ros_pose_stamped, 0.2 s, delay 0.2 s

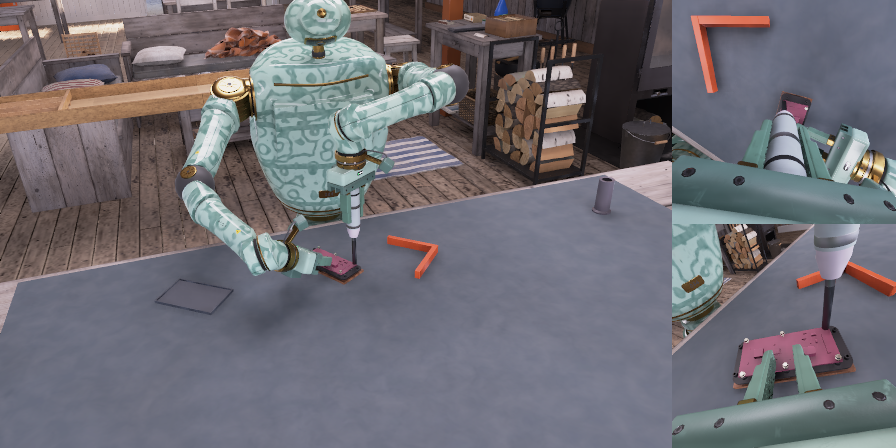R 513 -84 793, -54 69 -49, 78 62 1, 23. L 533 -9 911, 0 0 -100, 62 -79 0, 31. Base. Camera 1671 -249 1503, -87 15 -47, 20 98 -5
right_pose: {position: {x: 0.5125, y: -0.0841, z: 0.7928}, orientation: {x: -0.371, y: -0.779, z: -0.224, w: 0.454}}
right_gripper: {position: 0.0232}
left_pose: {position: {x: 0.5330, y: -0.0093, z: 0.9108}, orientation: {x: 0.945, y: 0.326, z: -0.002, w: 0.002}}
left_gripper: {position: 0.0314}
base: {forward: 0.0000, left: 0.0000, turn_left: 0.000}

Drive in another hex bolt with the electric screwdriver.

right_pose: {position: {x: 0.5125, y: -0.0852, z: 0.7846}, orientation: {x: -0.374, y: -0.782, z: -0.218, w: 0.449}}
right_gripper: {position: 0.0231}
left_pose: {position: {x: 0.5336, y: -0.0094, z: 0.9049}, orientation: {x: 0.945, y: 0.326, z: -0.004, w: 0.000}}
left_gripper: {position: 0.0214}
